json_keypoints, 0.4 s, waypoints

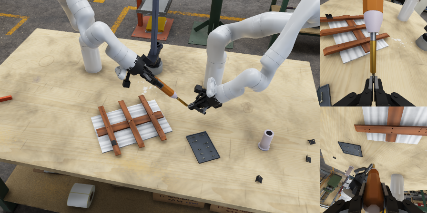R 360 101 230, -17 67 -72, -83 -49 -26, 30. L 325 259 90, -11 -70 -70, -98 -4 20, 2. Camera 1254 307 1014, -69 -15 -71, -21 98 0
{"right": {"points": [380.2, 20.3, 316.8, 380.7, 113.1, 236.6, 338.8, 88.2, 223.4]}, "left": {"points": [338.7, 343.8, 174.6, 314.8, 258.9, 92.5, 336.1, 259.8, 88.2]}}

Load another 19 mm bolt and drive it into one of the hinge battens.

{"right": {"points": [377.9, 25.0, 312.2, 365.5, 110.7, 228.5, 348.9, 100.8, 223.2]}, "left": {"points": [338.7, 343.9, 174.6, 315.6, 259.1, 92.4, 335.2, 259.9, 88.5]}}
